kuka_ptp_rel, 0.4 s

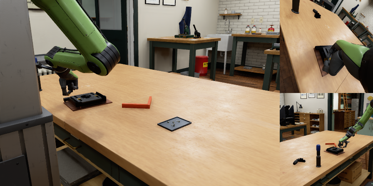R joints -18 35 113 -75 67, 372 -387 64, 0 0 -100, 65 -76 0, 2, tips 17 34 106, 18 59 108, 7 44 68, -10 41 60. Torso joints 768. Base. Camera -646 20 389, 74 -61 -29, -64 -77 -1

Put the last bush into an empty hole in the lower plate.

PTP_REL {A1 6.63, A2 0.66, A3 -4.85, A4 -6.06, A5 5.02}
GRIP(0.4)
